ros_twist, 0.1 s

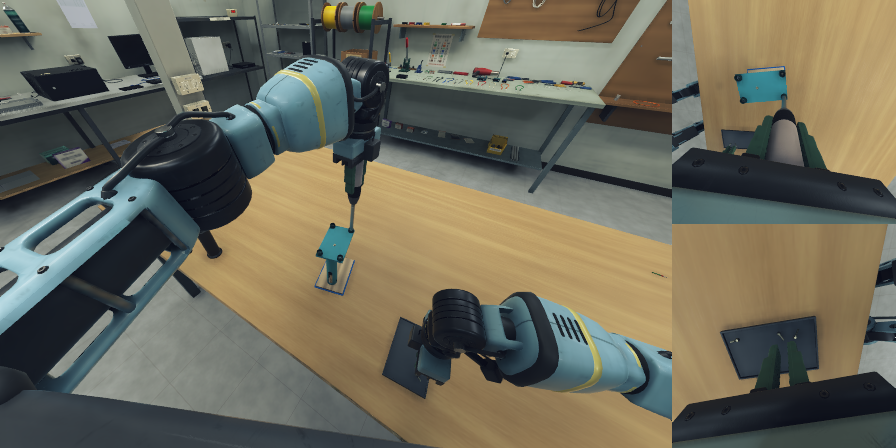R 342 -160 47, 0 0 -100, -95 30 0, 12. L 627 14 302, 1 0 -100, 87 -50 0, 32. Base. Camera 174 9 600, 72 8 -69, 11 -99 0

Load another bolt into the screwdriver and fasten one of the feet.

right_twist: {linear: {x: 0.000, y: 0.000, z: 0.000}, angular: {x: 0.00, y: 0.00, z: 0.00}}
right_gripper: {position: 0.012}
left_twist: {linear: {x: -0.001, y: 0.001, z: -0.013}, angular: {x: 0.00, y: 0.00, z: 0.00}}
left_gripper: {position: 0.022}
cmd_vel: {linear: {x: 0.000, y: 0.000}, angular: {z: 0.00}}
